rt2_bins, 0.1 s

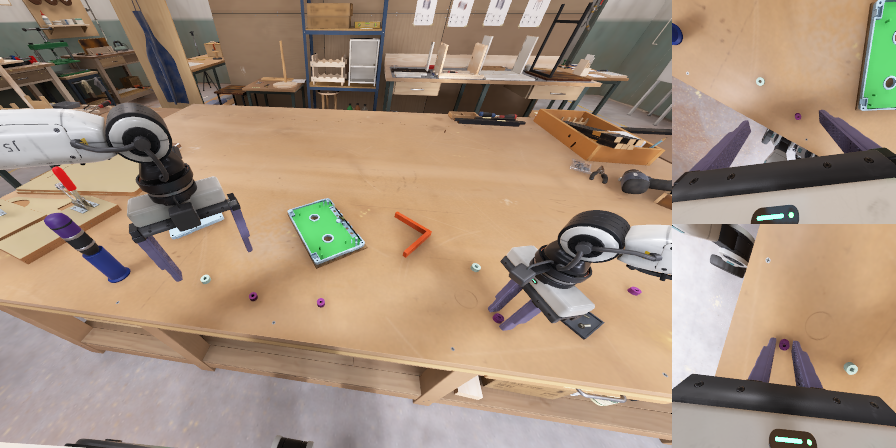R 423 -327 18, 0 0 -100, 97 26 0, 30. L 409 300 139, 0 0 -100, 64 -77 0, 128. Base. Camera 152 11 510, 72 9 -68, 13 -99 0

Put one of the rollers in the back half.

0 128 128 128 128 128 128 229 128 128 128 128 128 128 0 128 128 128
